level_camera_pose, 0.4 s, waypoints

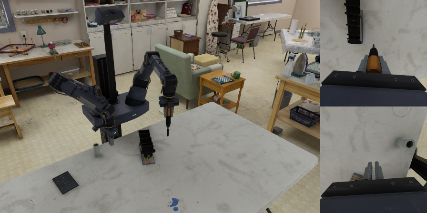R -289 914 1147, 0 100 1, -68 0 73, 8. L 57 745 1204, 0 100 1, 98 0 19, 28. Base. Camera 1081, 1 50 87, 100 -1 0
R428728537500600501432500573008 L514686551500600501598500519028 B500500500

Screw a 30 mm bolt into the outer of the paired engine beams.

R428728537500600501432499573009 L514686551500600501598500519000 B487379499
